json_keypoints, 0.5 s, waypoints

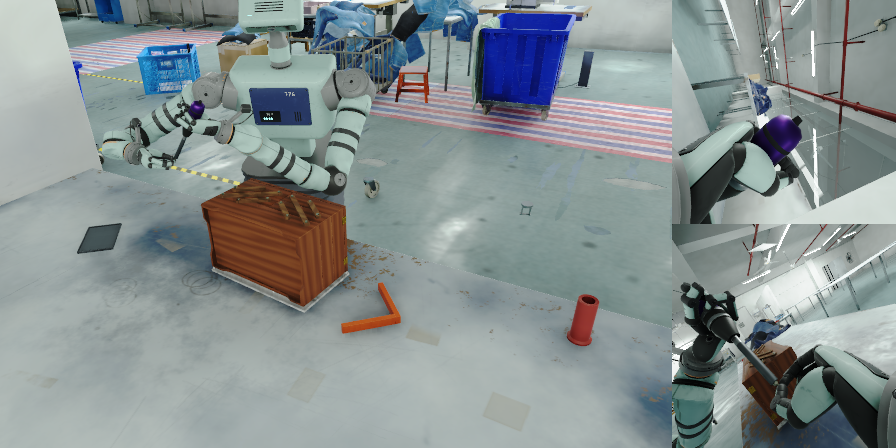R 444 -225 228, -25 95 -21, 97 25 -1, 0, tips 15 35 89, 16 45 90, 5 38 53. L 459 -183 390, -18 -75 64, -96 27 5, 0, tips 11 -38 97, 17 -27 98, 5 -37 69. Base. Camera 1683 390 750, -86 -13 -49, -13 99 -4
{"right": {"points": [473.8, -338.6, 253.4, 434.3, -227.7, 228.4, 453.7, -222.6, 228.3], "thumb": [15.2, 34.6, 89.0], "index": [15.9, 45.1, 90.5], "middle": [5.5, 37.5, 52.9]}, "left": {"points": [481.2, -92.8, 313.7, 449.6, -179.8, 390.6, 468.8, -185.3, 389.7], "thumb": [10.9, -38.0, 96.5], "index": [16.9, -27.3, 98.2], "middle": [4.8, -36.7, 68.7]}, "base": [0.0, 0.0, 0.000]}

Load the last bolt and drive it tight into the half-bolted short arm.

{"right": {"points": [473.6, -337.8, 254.8, 434.1, -226.8, 229.8, 453.4, -221.7, 229.7], "thumb": [16.3, 44.1, 83.5], "index": [17.9, 36.2, 84.8], "middle": [5.5, 37.5, 52.8]}, "left": {"points": [474.9, -97.3, 317.8, 443.2, -184.2, 394.9, 462.4, -189.7, 394.0], "thumb": [25.0, -52.8, 90.1], "index": [21.1, -8.5, 83.4], "middle": [5.1, -36.3, 62.0]}, "base": [0.0, -0.1, 0.000]}
